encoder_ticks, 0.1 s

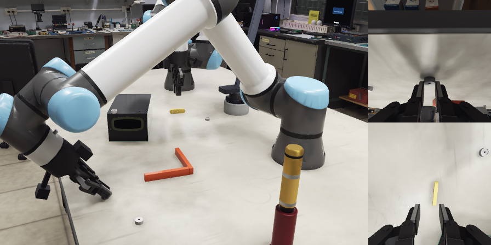R joints 43 -10 138 128 90 53, 217 -93 99, 0 -1 -100, 18 98 -1, 30. L joints -8 44 76 80 95 -7, 630 390 29, -64 0 -77, 0 -100 0, 17. Camera 755 1112 471, -40 -84 -36, -91 42 1
2535,1940,3616,3509,3073,2656,30,1954,2546,2910,2957,3131,1973,17

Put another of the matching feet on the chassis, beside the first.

2530,1937,3615,3506,3069,2648,35,1953,2545,2909,2956,3130,1972,0
